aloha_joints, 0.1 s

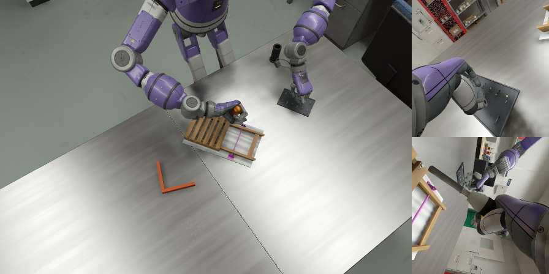R joints 38 60 -37 100 -35 27 17, 522 -195 152, 88 28 -38, -24 96 14, 0, tips 35 63 103, 20 36 70, 6 36 69, -9 32 64. L joints 82 43 -99 105 15 -55 85, 495 113 26, 6 -5 -100, -99 12 -6, 4, tips 18 -33 106, 18 -61 108, 6 -44 74, -10 -40 66. Torso joints 455. Base. Camera 899 -590 1100, -39 22 -89, 55 84 -3
[1.438, 0.758, -1.722, 1.838, 0.255, -0.955, 1.488, 0.04, 0.018, -0.033, 0.106, 0.018, -0.061, 0.108, 0.006, -0.044, 0.074, -0.010, -0.040, 0.066, 0.659, 1.056, -0.647, 1.750, -0.614, 0.474, 0.303, 0.00, 0.035, 0.063, 0.103, 0.020, 0.036, 0.070, 0.006, 0.036, 0.069, -0.009, 0.032, 0.064, 0.455, 0.000, 0.000, 0.000]

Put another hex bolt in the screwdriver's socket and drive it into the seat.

[1.421, 0.748, -1.720, 1.818, 0.236, -0.947, 1.496, 0.04, 0.018, -0.033, 0.106, 0.018, -0.061, 0.107, 0.006, -0.044, 0.074, -0.010, -0.041, 0.065, 0.681, 1.075, -0.669, 1.760, -0.621, 0.467, 0.340, 0.00, 0.034, 0.065, 0.102, 0.021, 0.046, 0.055, 0.006, 0.045, 0.056, -0.010, 0.044, 0.053, 0.455, 0.000, 0.000, 0.000]
